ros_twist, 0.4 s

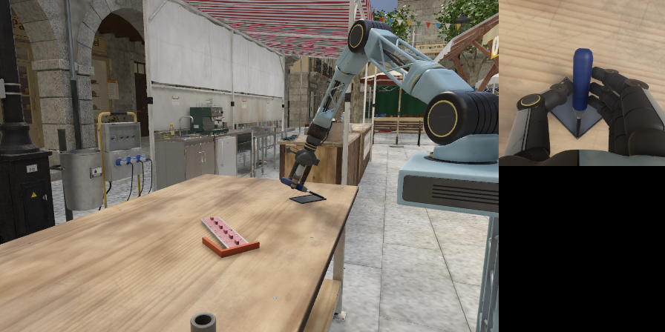R 709 -445 832, 35 10 -93, 28 -96 1, 25, tips 0 -26 175, 30 23 178, 0 22 178, -30 22 178. Base. Camera 82 1012 1177, 51 -84 -16, -86 -52 0

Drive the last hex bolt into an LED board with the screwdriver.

twist: {linear: {x: 0.038, y: 0.005, z: 0.025}, angular: {x: 0.00, y: 0.00, z: 0.00}}
gripper: {position: 0.010}
thumb: {thumb_x: 0.000, thumb_y: 0.000, thumb_z: 0.000}
index: {index_x: 0.000, index_y: 0.000, index_z: 0.000}
middle: {middle_x: 0.000, middle_y: 0.000, middle_z: 0.000}
ring: {ring_x: 0.000, ring_y: 0.000, ring_z: 0.000}
cmd_vel: {linear: {x: 0.000, y: 0.000}, angular: {z: 0.000}}
